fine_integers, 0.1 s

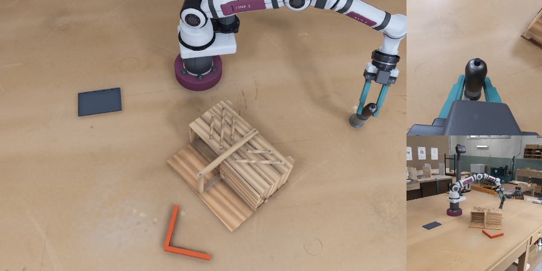R 325 469 138, 53 -20 -82, -38 -92 -2, 33. Camera 879 -82 1090, -49 5 -87, 13 99 -1
32472,46899,13829,28519,-5757,9009,3315

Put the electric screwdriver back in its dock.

30870,47759,14092,28279,-4144,10826,29
